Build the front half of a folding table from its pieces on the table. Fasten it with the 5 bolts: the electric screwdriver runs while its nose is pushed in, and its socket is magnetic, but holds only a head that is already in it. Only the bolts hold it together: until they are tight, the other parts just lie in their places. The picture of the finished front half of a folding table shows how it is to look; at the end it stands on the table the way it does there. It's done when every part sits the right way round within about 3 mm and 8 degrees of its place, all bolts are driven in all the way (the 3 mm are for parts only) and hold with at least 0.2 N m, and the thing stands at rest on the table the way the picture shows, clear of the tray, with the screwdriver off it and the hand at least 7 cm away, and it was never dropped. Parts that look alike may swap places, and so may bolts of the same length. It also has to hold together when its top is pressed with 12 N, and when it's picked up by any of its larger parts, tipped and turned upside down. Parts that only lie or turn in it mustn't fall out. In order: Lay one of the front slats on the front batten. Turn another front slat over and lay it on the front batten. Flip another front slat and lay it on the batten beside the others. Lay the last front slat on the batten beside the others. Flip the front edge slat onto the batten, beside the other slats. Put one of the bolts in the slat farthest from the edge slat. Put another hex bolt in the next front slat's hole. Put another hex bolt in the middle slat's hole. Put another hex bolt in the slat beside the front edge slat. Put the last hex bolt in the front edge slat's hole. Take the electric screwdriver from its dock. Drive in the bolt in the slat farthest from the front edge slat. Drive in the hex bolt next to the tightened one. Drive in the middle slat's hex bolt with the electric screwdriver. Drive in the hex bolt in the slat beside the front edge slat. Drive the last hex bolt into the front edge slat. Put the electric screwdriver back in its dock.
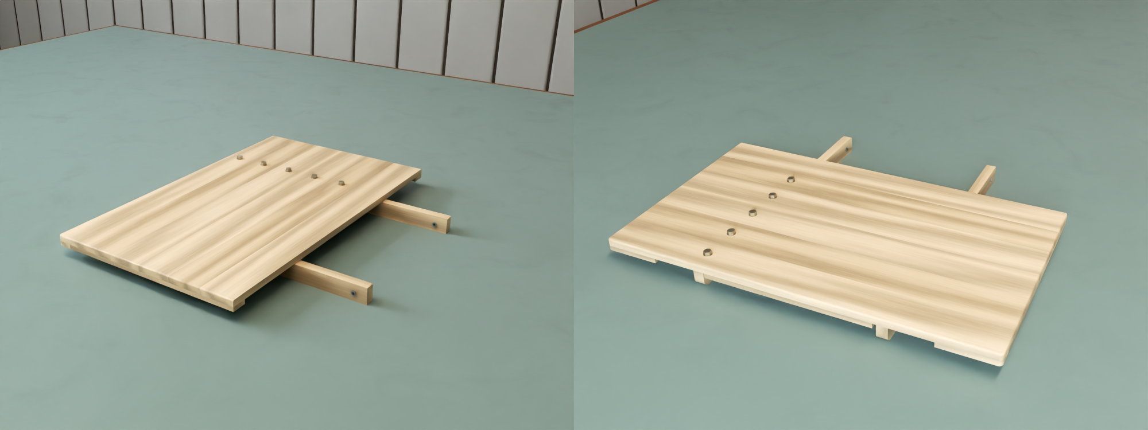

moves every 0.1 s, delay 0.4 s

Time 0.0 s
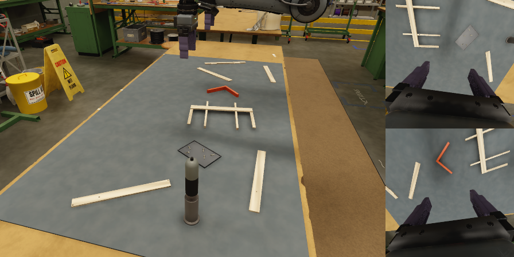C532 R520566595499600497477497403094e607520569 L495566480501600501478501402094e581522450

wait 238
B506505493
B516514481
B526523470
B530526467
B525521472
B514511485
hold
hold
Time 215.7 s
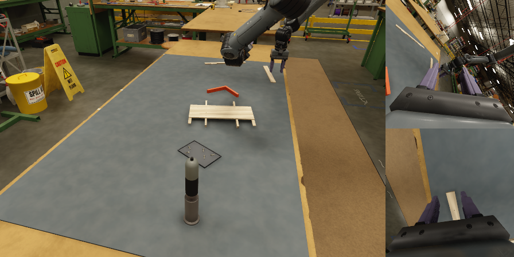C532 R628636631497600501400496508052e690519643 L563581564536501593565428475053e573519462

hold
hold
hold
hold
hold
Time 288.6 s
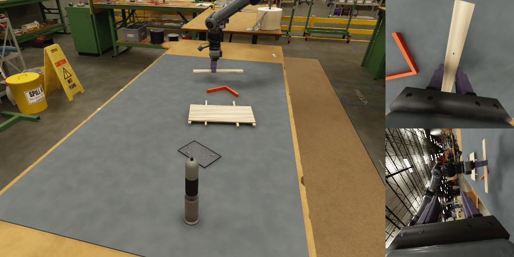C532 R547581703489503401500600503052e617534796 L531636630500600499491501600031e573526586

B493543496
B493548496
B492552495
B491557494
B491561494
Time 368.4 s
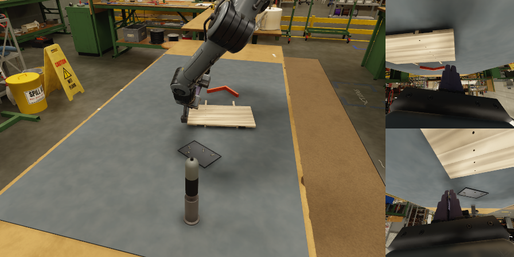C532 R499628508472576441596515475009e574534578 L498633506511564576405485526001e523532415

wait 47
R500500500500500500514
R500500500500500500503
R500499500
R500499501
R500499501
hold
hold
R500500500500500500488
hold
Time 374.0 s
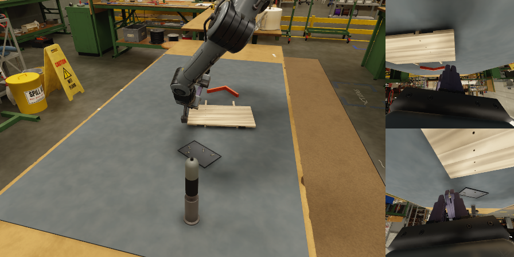C532 R499628508472576441596515475012e574534578 L498633506511564576405485526002e523532415

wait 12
L500500500500500500515
L500500500500500500508
hold
hold
R501500500 L500500499
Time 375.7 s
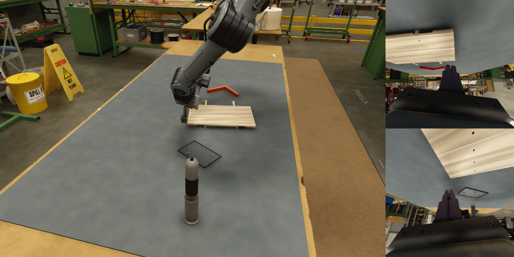C532 R499628508473576441596515475006e574534578 L498633506511564576405485526002e523532415

R502499500 L499500496
R502498502 L499500492498500500500
R503499504501500499500 L500501484494500501500
R506501507504501497500 L502503476488499501500
R510505511507501495500 L507505471482498501500
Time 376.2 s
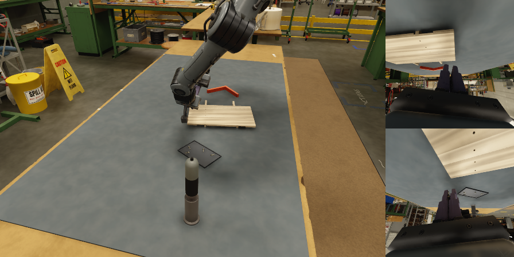C532 R499628508472576441596515475006e574534578 L498633506511564576405485526009e523532414

R512510516510501493500 L511506470477498502500
R513513519513501492500 L512506468475498503500
R514513518514501491500 L510505467475498503500
R515512517514501491500 L510505466475498503500
R514511519514501491500 L510504468475498503500
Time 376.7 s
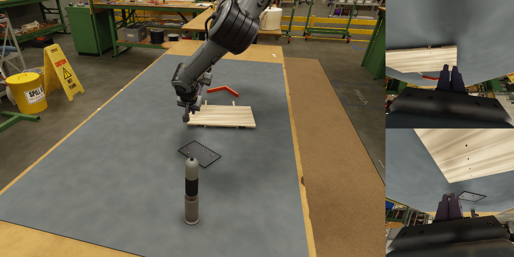C532 R503630513477583449596511475006e575533581 L501635493507583556404490527009e524530404

R515511519514501491500 L511504467474497504500
R514511517513501492500 L511504466474497504500
R512512513511501493500 L512504465475497504500
R508513510508501495500 L511505467475497504500
R504513506504501498500 L508509473478498504500
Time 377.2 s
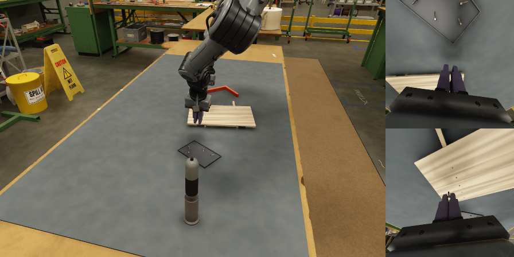C532 R511636524492596474597501474006e572532579 L507637475500599511403497525009e523529402

R502512504502500499500 L505513480484499503500
R501509501 L504514488490499501500
R499506498 L503512494495499500500
L501507498
R500501500
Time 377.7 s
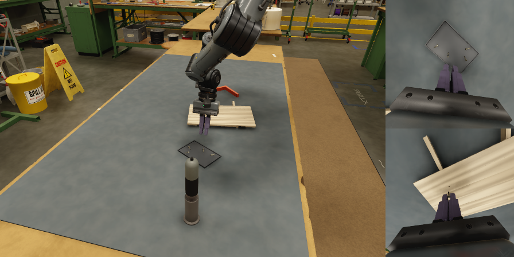C532 R515643529499599486596497473006e569533575 L512641459493595470402500522009e527534412

hold
hold
hold
hold
hold
hold
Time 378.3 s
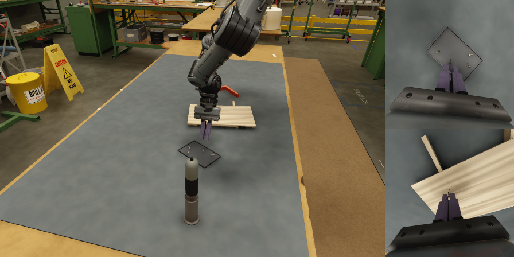C532 R515645528499599486596497473006e569534573 L513644458493594466402501521009e527535415

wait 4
R500502501
R501505502
R501506501
R501505500
R500504500
R500502499
R500500499497500501500
R501500499491500503500
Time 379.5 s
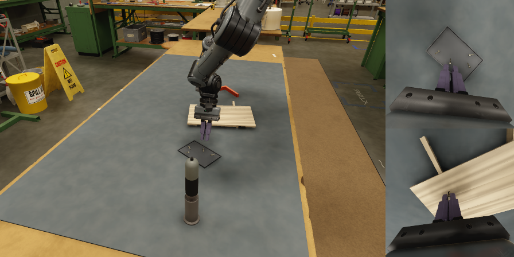C532 R515647529499599486596497473006e568534572 L513644458493594466402501521009e527535415

R501500500486500504500
R501500500484500504500
R501500500483500505500
R500499502483500505500
R500499503487500504500
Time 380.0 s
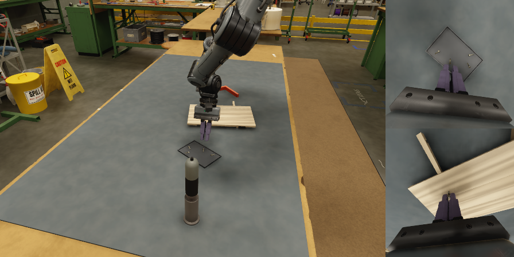C532 R515647529496597475596497474006e571534575 L513644458493594466402501521009e527535415

R500499502494501502500
hold
R500500500500500500500
hold
hold
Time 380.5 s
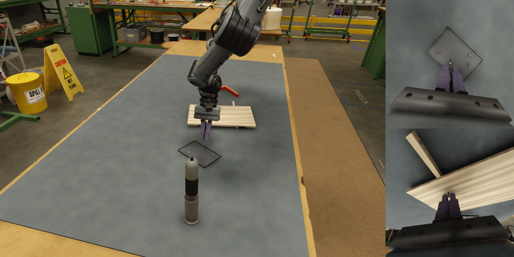C532 R515647530489587451596498474006e574533578 L513644458493594466402501521009e527535415

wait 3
R500500500501500500500
R500498499503500499500
R500497499507500497500
R499497498515500495500
R498497497521500494500
R499497497521500494500
R500498498517500495500
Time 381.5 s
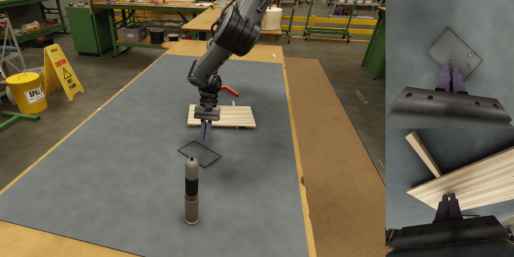C532 R515647529490589455596497474006e574533579 L513644458493594466402501521009e527535415

R500499500509500498500
R500499500
L501501501
hold
hold
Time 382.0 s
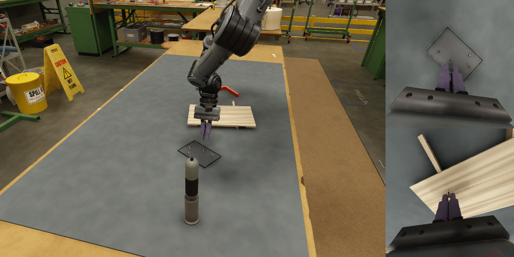C532 R515645528499599485596497473006e569534573 L513644458493594466402501521009e527535415

hold
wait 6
R500502500
R500506501
R499508501
R499506500
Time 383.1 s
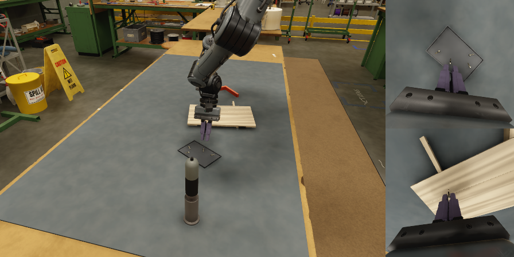C532 R515645528499599486596497473006e570534574 L513645458493594466402501521009e527535415

R500503499
R500502499
R500501499497500501500
R500500499490500502500
R500500499485500504500
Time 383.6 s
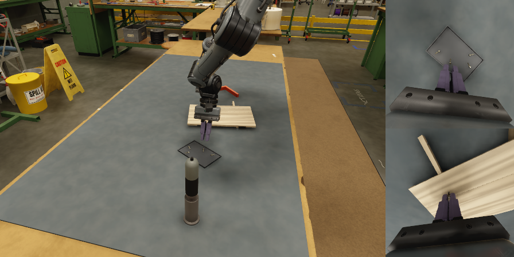C532 R515648528499599486596497473006e569534571 L513645458493594466402501521009e527535415

R501500500484500505500
R501500501484500505500
R501499501484500505500
R501499501488500504500
R500499501494500502500
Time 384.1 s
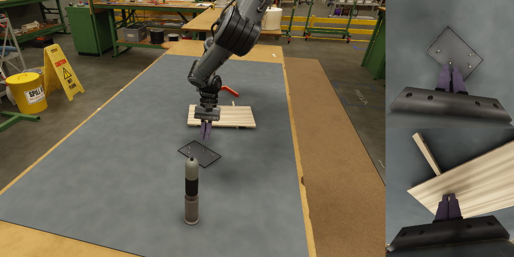C532 R515648528494594467596497473006e572534576 L513645458493594466402501521009e527535415

R500500500
hold
hold
hold
hold
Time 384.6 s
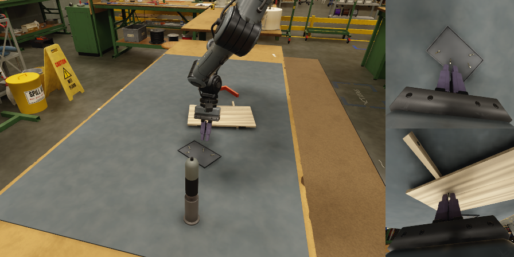C532 R515648529489587451596498474006e574534578 L513644458493594466402501521009e527535415

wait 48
L499501498
R500500501 L498502496
L497505492
L497509487
R500501500 L497512486500500501500
R500502501 L497512487
L497510492
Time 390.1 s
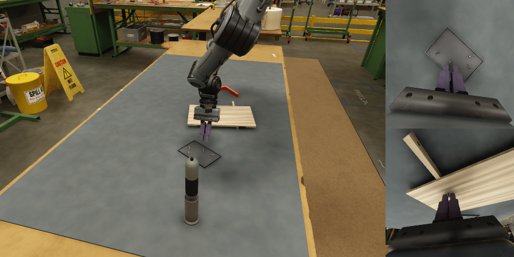C532 R515648529489587451596498474006e574534578 L512646456493594466402501521009e527534415

L498507495
R500501501 L500505499
L500504499
R501501501 L500503500
L500503501
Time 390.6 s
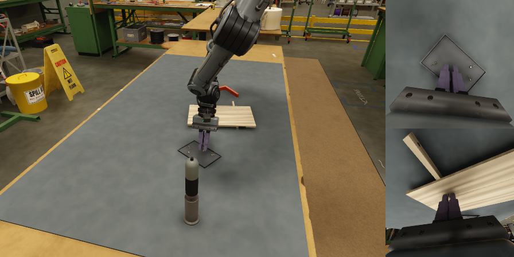C532 R515648529489587451596498474006e573534577 L511651450493594466402500521009e527534414

L501503501
hold
hold
hold
hold
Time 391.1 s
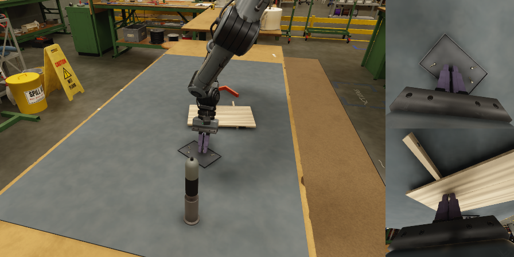C532 R515648529488586451596498474006e573534577 L511653449492594466402500521009e527534415

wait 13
L500500500
R500501501500500499514 L500499500500500500491
R500501501501500499508
R501501501501500500500
hold
hold
R500501499
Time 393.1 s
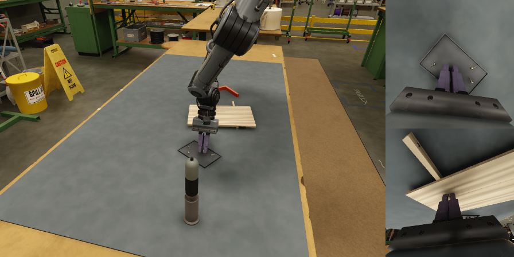C532 R515648529489587451596497474006e573534577 L511653449492594466402500521008e527534415

R500500499
R500496499 L501499500
R500490500 L501495500
R502478503 L500487501
R503471506 L500483502e496496491
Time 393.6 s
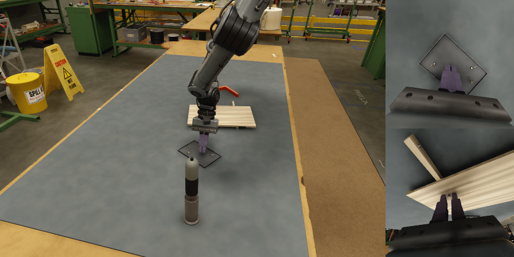C532 R515649530489587452596498474014e573534577 L511653450492594466402500521002e527534415

R502481505 L501489501
R501494500
R500499498
hold
hold
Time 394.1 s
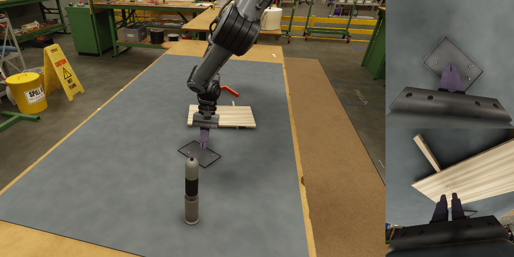C532 R516639532489587452596498474014e579531586 L511647450492594466402500521002e526533411

hold
hold
hold
hold
hold
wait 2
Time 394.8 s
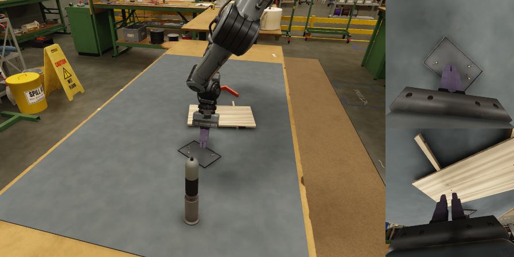C532 R516638531489587452596498474014e579531586 L511647450492594466402500521002e526533411

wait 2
R500500499 L500499501
R500497496499500501500 L500495504
R500492492498499502500 L501490510502500499500
R501485488498499504500 L502487519507501498500
R501478483497500506500e513497511 L502486527513502497500
R502477481496500507500 L502490532519502496500
R500477479495499507500 L501494536524502496500
R501476477495499507500 L501495538527503496500
R501476478496499507500 L502495539528503496500
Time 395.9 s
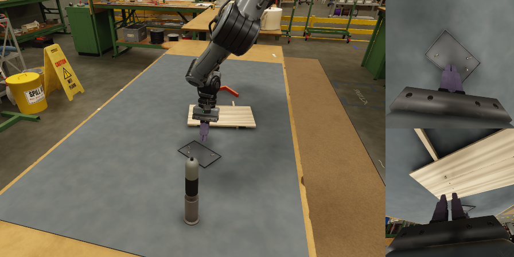C532 R517632526484584449597502474014e583530589 L512642458495597476403500522002e525532408

R501481482497499506500 L502494539528503496500
R498488485497500505500 L501493539528503496500
R497499486 L500493538528503497500
R496508488499500501500 L502493537528503497500
R494512489 L503493535527502497500
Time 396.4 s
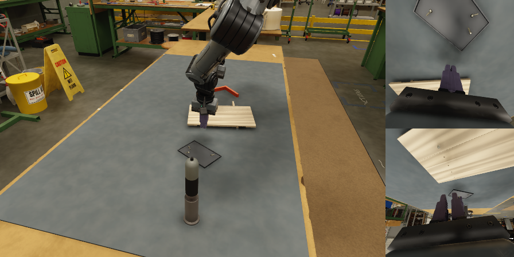C532 R517619514475577442596513476014e590530591 L512638478502597525404495526002e525529399

R494513491 L501493534524502498500
R495510493 L501494526519502498500
R497507495 L501495516512501499500
L501498507506500500500
R500501499
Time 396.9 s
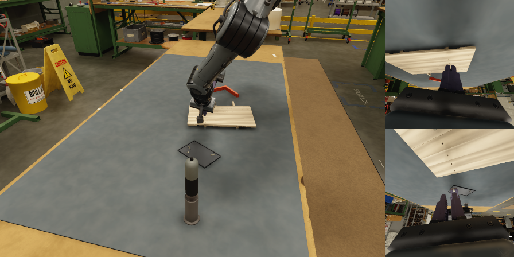C532 R515623508473576441596515475014e588533586 L513634498510573568405487527002e528532402

hold
R499500500
hold
hold
hold
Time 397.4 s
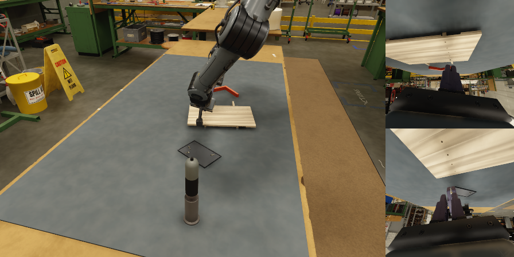C532 R514625506473576441596515475014e587534584 L513633502511564576405485526002e529533405

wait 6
R501501499
R503504496
R503507494
R501507494
R498505496
R498503498
R499501498
hold
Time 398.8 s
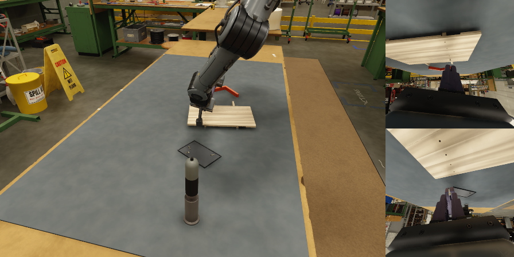C532 R514627505473576440596515475014e587535582 L513633502511564576405485526002e529533405

hold
R500500501500500500486
hold
hold
hold
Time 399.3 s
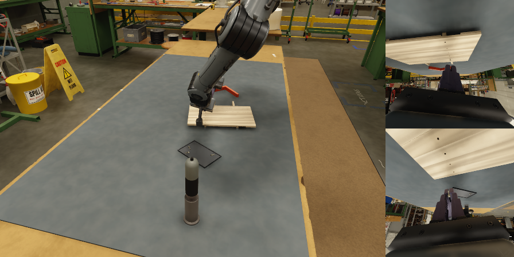C532 R514628503473576441596515475014e586535581 L513633502511564576405485526002e529533405

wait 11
L500500500500500500514
L500500500500500500508
hold
hold
hold
hold
L499499498
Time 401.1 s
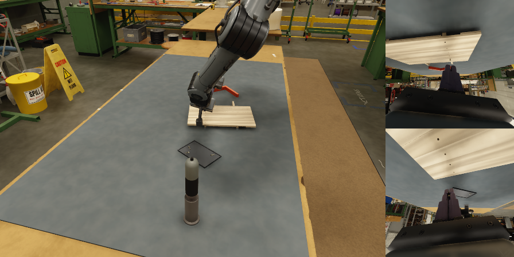C532 R514628504473576440596515475006e586535581 L513633502511564576405485526002e529533405

R501499502501500500500 L499498495
R502501506504500498500 L497493488
R502505512509501494500 L496486481
R501510516514501490500 L495477475
R500515520519502487500 L496468473e495479461
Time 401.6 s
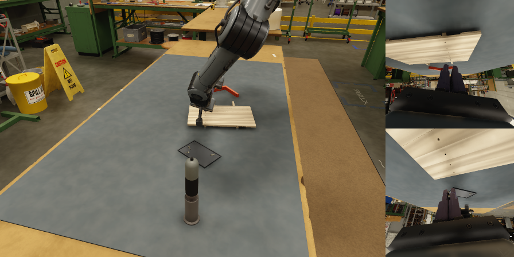C532 R514628504473576441596515475006e586535581 L513633501511564576405485526009e529533403

R500518522521502486500 L496462473
R499519523521502487500 L497461474
R498518520518502489500 L498462474
R499518514513501492500 L498464473
R500517507508500495500 L498470477
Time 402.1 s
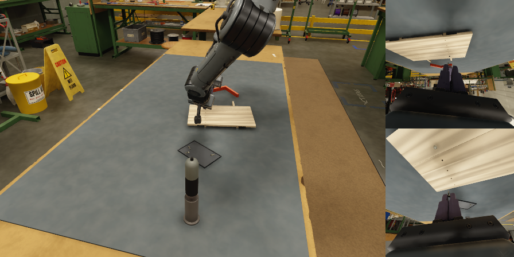C532 R515633512485591462597505475006e578535578 L511621489510564576405484526009e527523385

R500513503 L499478485
R501508502 L500487493
L500495498
hold
hold
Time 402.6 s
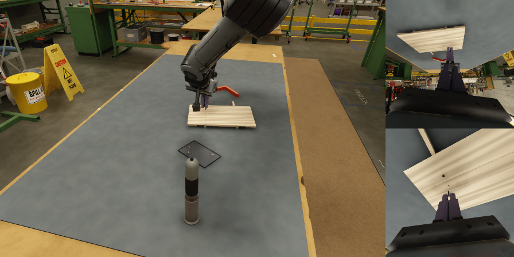C532 R514643519500599486596497474006e569535568 L510602475510564576405485526009e528510369

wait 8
R500501500
R500505501
R501510501
R502510501
R501506500
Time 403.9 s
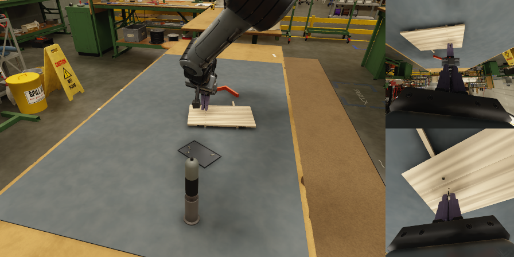C532 R514644520500599486596497474006e569535568 L510599474511564576405485526009e528509368

R500503500
R500503499499500501500
R500503499494501502500
R501502499487500504500
R502500501484500505500
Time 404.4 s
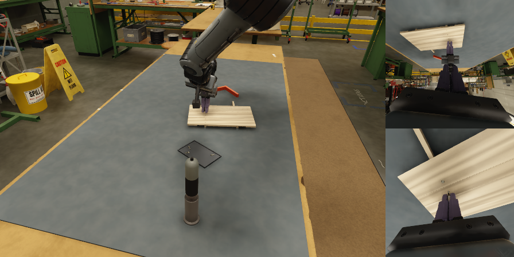C532 R514647520500599486596497474006e568536566 L510599474511564576405485526009e528509368

R502501501484500504500
R502501501484500504500
R502500502485500504500
R502499502490500503500
hold
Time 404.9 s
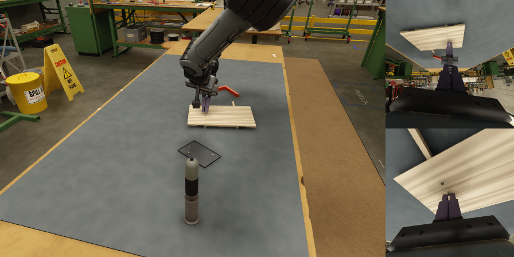C532 R515648520493593465597497474006e572536572 L510599474511564576405485526009e528509368

hold
hold
hold
hold
hold
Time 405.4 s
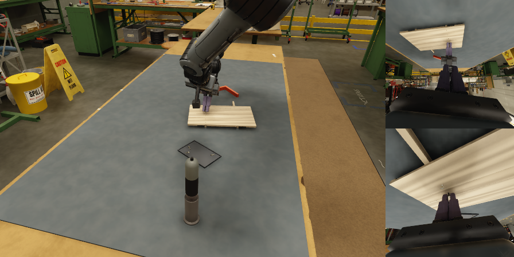C532 R515648521489587451597498474006e574535574 L509599474511564576405485526009e528509368

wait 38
R500501500
R500502500
R500502500
R500501501500500500514
R500501501500500500508
hold
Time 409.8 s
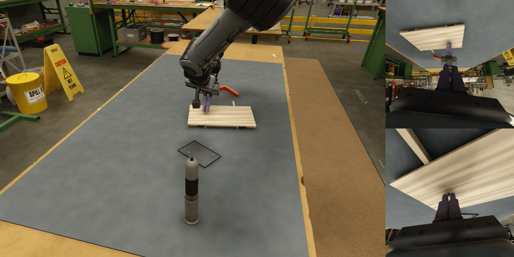C532 R515648521489587451597498474006e574536573 L510599474511564576405485526009e528509368

hold
hold
hold
hold
hold
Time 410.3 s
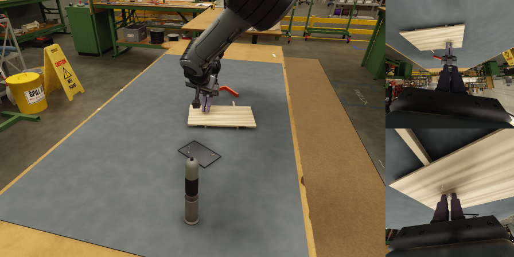C532 R515648522489587451597498474020e574535573 L510599474511564576405485526009e528509368

R500498500
R500494500
R500487502
R500476504
R501470505
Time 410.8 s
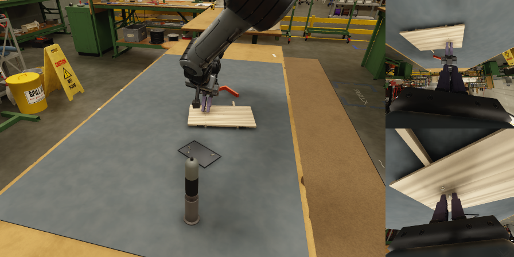C532 R515648521489587451597498474014e574535573 L510599474511564576405485526009e528509368

R501472504
R501480502
R500491501
hold
hold
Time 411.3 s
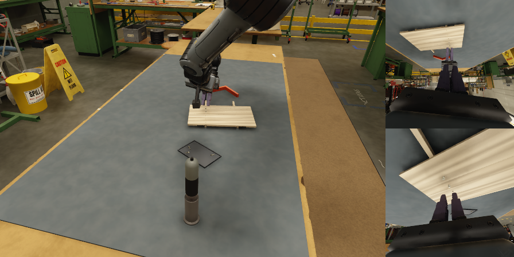C532 R515637523489587452597498474014e580533583 L510599474511564576405485526009e528509368

hold
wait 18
R500500501 L500501499499500499500
R502499505501504499500 L499505497496498497500
R505498512502508497500 L498510494492496494500
R510497521503514495500 L499518490486492490500
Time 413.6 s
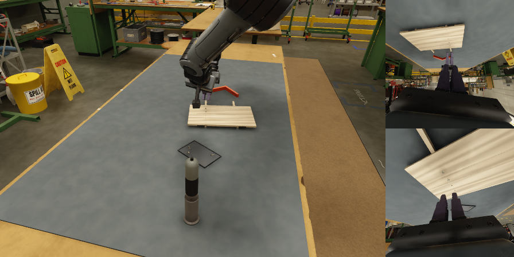C532 R515633524489587451597498474014e581532584 L510599474511564576405485526009e528509368

R512495528504520494500 L498524486480488486500
R515495533505523494500 L499527484477486485500
R514495534505525495500 L499528482475485486500
R513494534505526496500e528491515 L499528481474483487500
R512493534504526497500 L497527482474482489500
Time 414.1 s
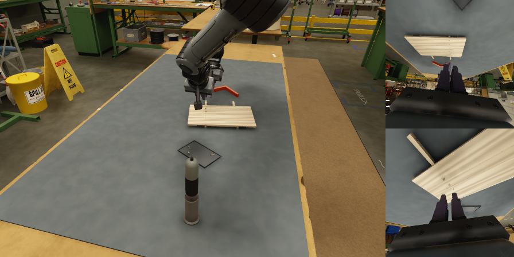C532 R519632532486590458589493454014e588531589 L509607470513577563401505515009e526511371

R512493535503526498500 L497526484474482491500
R514494535503525499500 L498526485473481492500
R515494534503525499500 L499527484472480494500
R514495533503526500500 L499527483473481496500
R513495533502525502500 L499525483474482498500
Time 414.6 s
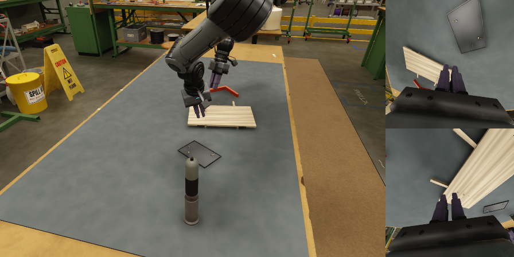C532 R526628552476594475555492417014e604526596 L507622461519595526407525474009e521519384

R512494531501523503500 L499523485476483499500
R508495524501517502500 L500517490481487500500
R504497515501511501500 L499509493487492501500
R501499506 L499504495494496501500
L500502498498499500500
